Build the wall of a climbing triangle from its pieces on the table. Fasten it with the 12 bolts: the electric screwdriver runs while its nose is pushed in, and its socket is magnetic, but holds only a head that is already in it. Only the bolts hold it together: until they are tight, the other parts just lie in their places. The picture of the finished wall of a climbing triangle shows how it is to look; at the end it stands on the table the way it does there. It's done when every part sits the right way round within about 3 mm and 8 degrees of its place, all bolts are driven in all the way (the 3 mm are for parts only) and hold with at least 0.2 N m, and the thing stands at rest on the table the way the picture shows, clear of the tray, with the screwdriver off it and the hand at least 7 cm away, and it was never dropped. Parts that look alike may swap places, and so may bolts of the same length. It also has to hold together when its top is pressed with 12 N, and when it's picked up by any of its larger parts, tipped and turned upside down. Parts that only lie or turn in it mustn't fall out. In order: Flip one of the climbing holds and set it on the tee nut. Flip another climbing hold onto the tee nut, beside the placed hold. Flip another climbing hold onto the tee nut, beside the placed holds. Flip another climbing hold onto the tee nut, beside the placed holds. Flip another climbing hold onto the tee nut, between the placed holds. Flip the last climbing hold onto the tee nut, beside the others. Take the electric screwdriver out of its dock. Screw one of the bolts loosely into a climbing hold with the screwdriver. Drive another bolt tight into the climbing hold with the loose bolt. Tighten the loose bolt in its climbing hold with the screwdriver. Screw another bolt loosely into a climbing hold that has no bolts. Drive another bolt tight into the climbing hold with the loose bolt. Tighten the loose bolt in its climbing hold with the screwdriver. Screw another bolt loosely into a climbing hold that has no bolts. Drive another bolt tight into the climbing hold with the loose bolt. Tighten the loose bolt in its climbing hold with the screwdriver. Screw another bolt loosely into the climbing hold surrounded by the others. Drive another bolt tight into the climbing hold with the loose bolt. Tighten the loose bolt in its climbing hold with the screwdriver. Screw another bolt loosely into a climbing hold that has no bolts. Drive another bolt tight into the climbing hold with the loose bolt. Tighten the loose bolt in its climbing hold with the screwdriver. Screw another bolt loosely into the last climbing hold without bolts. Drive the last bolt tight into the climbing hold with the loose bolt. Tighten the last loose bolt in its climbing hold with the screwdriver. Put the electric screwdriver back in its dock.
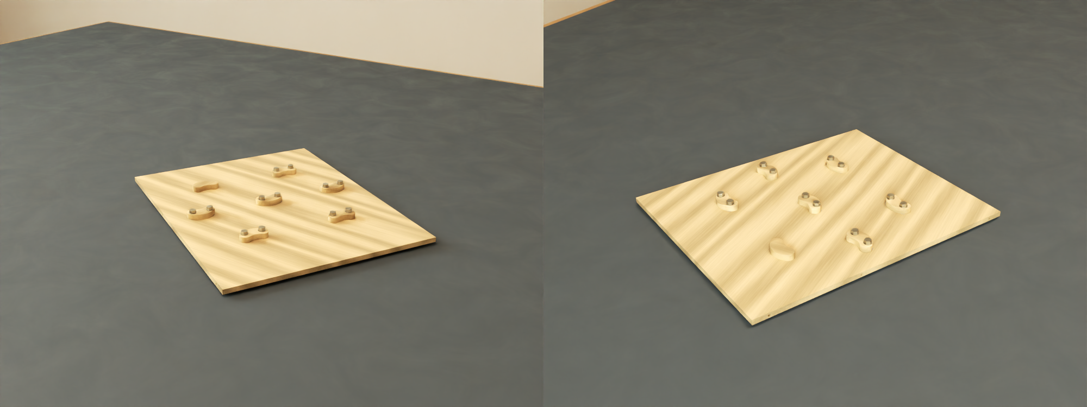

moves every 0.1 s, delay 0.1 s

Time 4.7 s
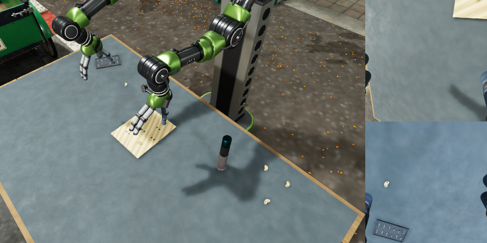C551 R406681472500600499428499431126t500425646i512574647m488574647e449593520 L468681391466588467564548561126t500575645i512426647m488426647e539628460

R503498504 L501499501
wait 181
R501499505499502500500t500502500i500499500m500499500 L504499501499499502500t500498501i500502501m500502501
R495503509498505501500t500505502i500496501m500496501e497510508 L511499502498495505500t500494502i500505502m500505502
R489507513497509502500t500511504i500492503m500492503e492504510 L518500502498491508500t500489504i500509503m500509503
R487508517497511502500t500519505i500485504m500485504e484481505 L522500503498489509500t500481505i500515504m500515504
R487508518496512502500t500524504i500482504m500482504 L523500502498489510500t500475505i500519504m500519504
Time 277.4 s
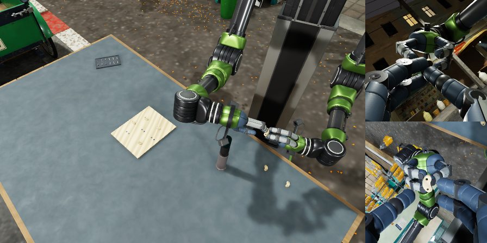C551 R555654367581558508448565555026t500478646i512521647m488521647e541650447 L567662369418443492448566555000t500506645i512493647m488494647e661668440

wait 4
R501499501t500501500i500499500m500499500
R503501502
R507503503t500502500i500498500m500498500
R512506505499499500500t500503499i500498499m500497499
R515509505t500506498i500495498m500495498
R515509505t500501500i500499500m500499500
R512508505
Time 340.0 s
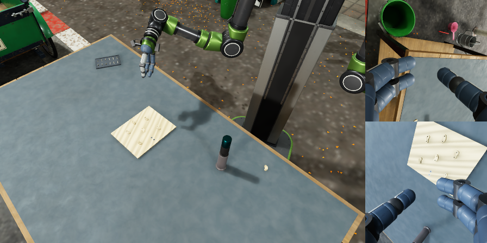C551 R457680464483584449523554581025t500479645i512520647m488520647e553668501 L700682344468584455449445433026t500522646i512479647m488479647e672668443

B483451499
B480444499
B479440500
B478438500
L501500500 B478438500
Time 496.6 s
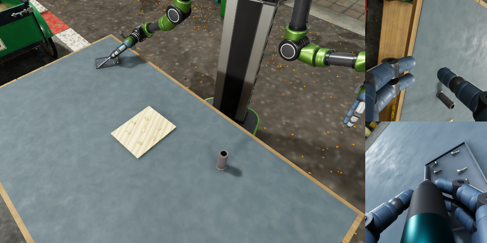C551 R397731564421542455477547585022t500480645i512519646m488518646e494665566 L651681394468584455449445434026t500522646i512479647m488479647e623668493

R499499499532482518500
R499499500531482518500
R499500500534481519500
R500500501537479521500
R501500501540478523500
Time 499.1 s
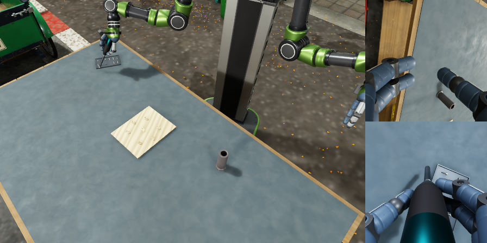C551 R392710546455589492440476576021t500480645i512519646m488518646e494667554 L651681394468584455449445434026t500522646i512479647m488479647e623668493

R474479477500530463500
R478483482500525469500
R484488488500519476500
R492492493500512486500
hold
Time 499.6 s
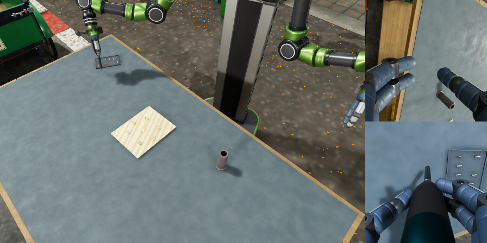C551 R384705538496600500464498593021t500480645i512519646m488518646e468656552 L651681394469584455449445434026t500522646i512479647m488479647e623668493

hold
hold
hold
hold
hold
hold
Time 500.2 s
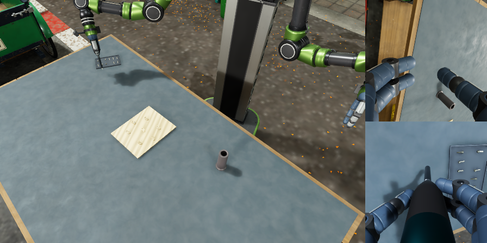C551 R384704537499600500468499595021t500480645i512519646m488518646e464654552 L651681394469584455449445434026t500522646i512479647m488479647e623668493

hold
hold
hold
hold
hold
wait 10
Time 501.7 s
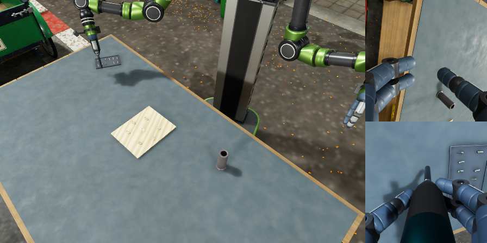C551 R384704537499600500468499595021t500480645i512519646m488518646e464654552 L651681394469584455449445434026t500522646i512479647m488479647e623668493

hold
hold
hold
hold
Rm500481491
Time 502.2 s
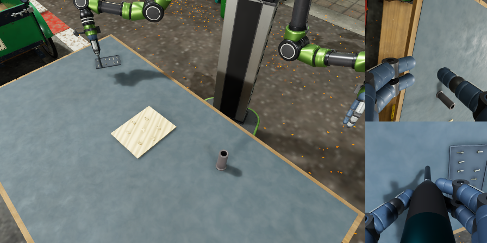C551 R384704537499600500468499595021t500480645i512519646m488518646e464654552 L651681394469584455449445434026t500522646i512479647m488479647e623668493

hold
hold
Rm500481492
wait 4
R502498499
R505498493499501500500
R511498484
R519499472500502500500
R527499461500503500500
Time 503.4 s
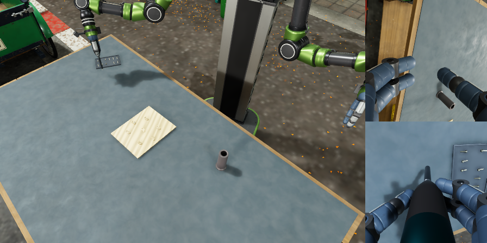C551 R385704535499600500468500595021t500480645i512519646m488517646e465654552 L651681394469584455449445434026t500522646i512479647m488479647e623668493

R533498452500504500500
R538497447500505500500
R539497444499505500500
R539498443499505500500
R538499442499505500500
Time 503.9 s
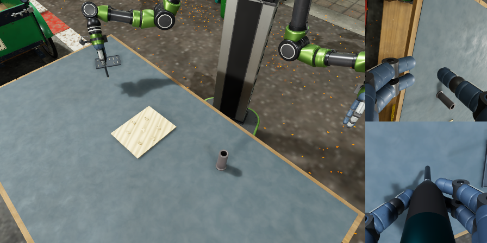C551 R397704515499600500474500597021t500480645i512519646m488517646e476660546 L651681394469584455449445434026t500522646i512479647m488479647e623668493

R538499442499505500500
R538498442499505500500
R539497442499505500500
R539498442499504500500
R538499441500504500500
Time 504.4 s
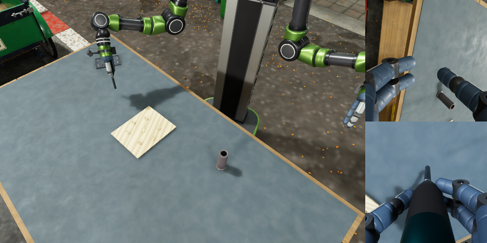C551 R411704492499600500480500598021t500480645i512519646m488517646e487664541 L651681394469584455449445434026t500522646i512479647m488479647e623668493

R538500440500505500500
R539500440499505500500
R539500440499505500500
R539500441499505500500
R539500442499505500500
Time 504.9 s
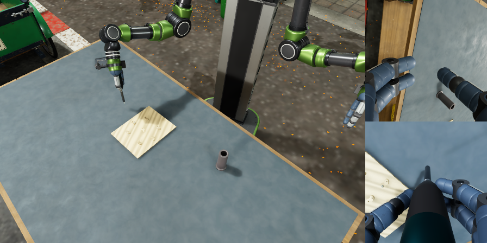C551 R426705469499600500487500599021t500480645i512519646m488517646e493665536 L651682394469584455449445434026t500522646i512479647m488479647e623668493

R539501445499505500500
R536501450499504500500
R531502457499503500500
R523504468499502500500
R515505479
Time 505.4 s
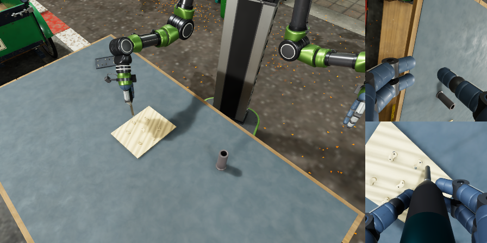C551 R439706448499600500492500600021t500480645i512519646m488517646e496665530 L651682394469584455449445433026t500522646i512479647m488479647e623668493

hold
R504501496
hold
hold
hold
hold
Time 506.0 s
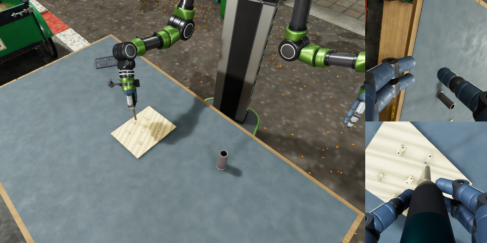C551 R442707444499600499493500600021t500480645i512519646m488517646e497664528 L651682394468584455449445434026t500522646i512479647m488479647e623668493

hold
hold
hold
hold
hold
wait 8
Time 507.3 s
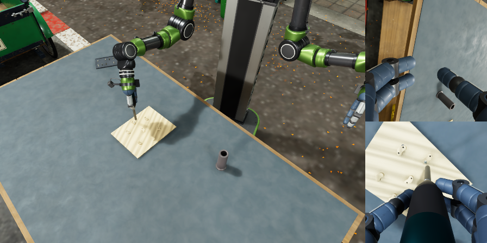C551 R442707444499600499493501600021t500480645i512519646m488517646e497664528 L651682394468584455449445434026t500522646i512479647m488479647e623668493

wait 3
R499499501
R497500502
R493501503500501500500
R490502504
R488502504
R489502504
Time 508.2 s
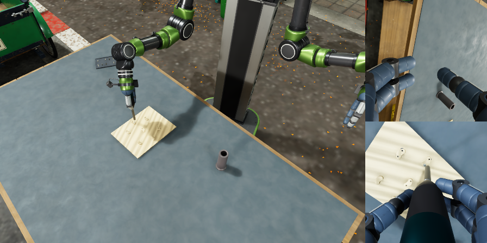C551 R440708445499600500494500600021t500480645i512519646m488517646e496664528 L651682394468584455449445434026t500522646i512479647m488479647e623668493

R490501504
R493501503
R495502502
R499501501
R501500502
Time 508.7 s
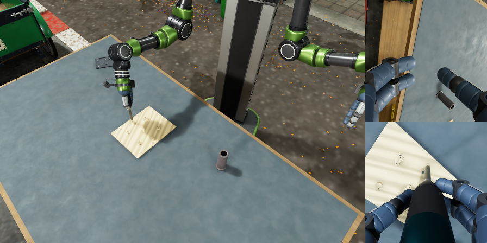C551 R437710446500600500494500600021t500480645i512519646m488517646e494664527 L651682394468584455449445434026t500522646i512479647m488479647e623668493

R501499503
R500499503
R499499502
R498499500
R500499499
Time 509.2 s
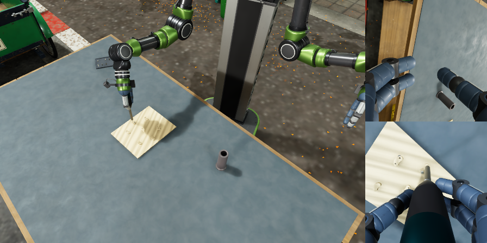C551 R437710446500600499494501600021t500480645i512519646m488517646e494664527 L651682394468584455449445434026t500522646i512479647m488479647e623668493

R501499499
R502499501
R501498503i500482493
R499498502
R498498500
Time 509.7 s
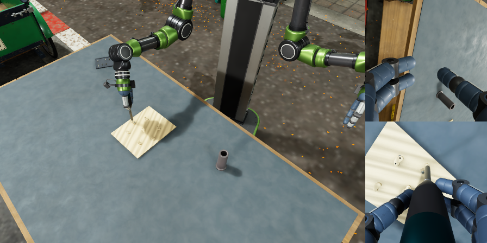C551 R437710446499600500494500600021t500480645i512519646m488517646e494664527 L651682394468584455449445434026t500522646i512479647m488479647e623668493

R499498499
R502498499
R502500500
R501501502
hold
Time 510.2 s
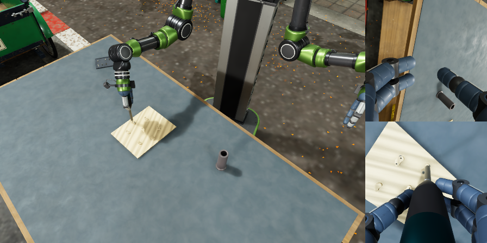C551 R437710445499600500494500600021t500480645i512519646m488517646e494664527 L651682394468584455449445434026t500522646i512479647m488479647e623668493

hold
hold
hold
hold
hold
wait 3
